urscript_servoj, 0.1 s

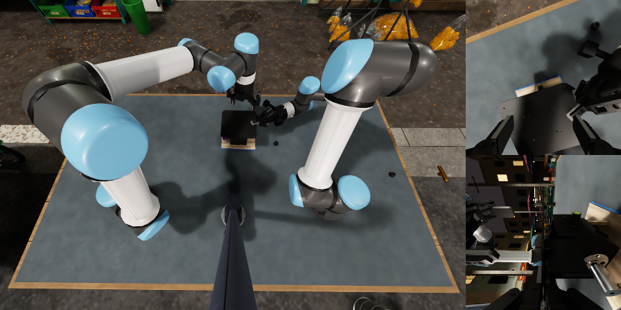R joints -5 28 114 53 29 90, 411 -105 127, -41 91 0, 0 0 -100, 2. L joints 37 16 93 110 90 17, 452 -40 201, 0 -1 -100, -34 -94 1, 83. Camera -99 1 842, 43 0 -90, 1 -100 0
servoj([-0.0883, 0.4924, 1.9976, 0.9238, 0.5075, 1.5691]) # right
rq_move(250) # right
servoj([0.6427, 0.2848, 1.6252, 1.9125, 1.5718, 0.2953]) # left
rq_move(8) # left

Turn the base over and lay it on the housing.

servoj([-0.0882, 0.5051, 1.9934, 0.9119, 0.5076, 1.5476]) # right
rq_move(255) # right
